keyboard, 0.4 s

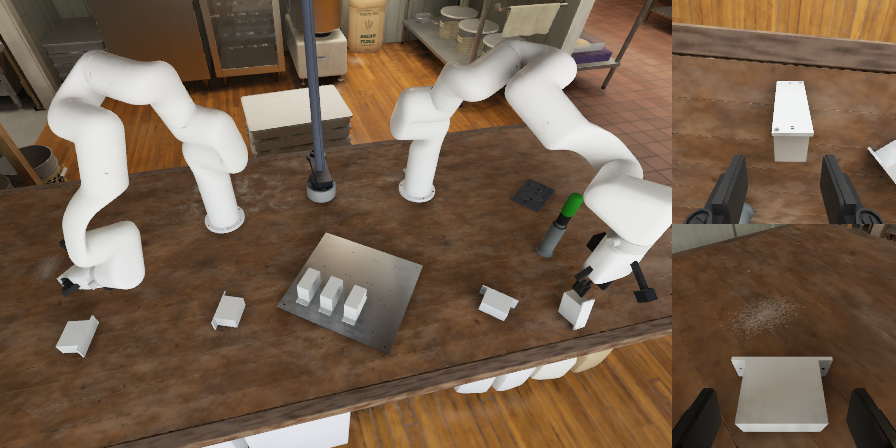R -683 814 628, -79 47 40, 45 -1 90, 89. L 608 734 526, 1 100 0, -95 1 -30, 55. Camera 1624, 0 71 70, 100 0 0

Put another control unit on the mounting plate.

R> a12 f20 w5
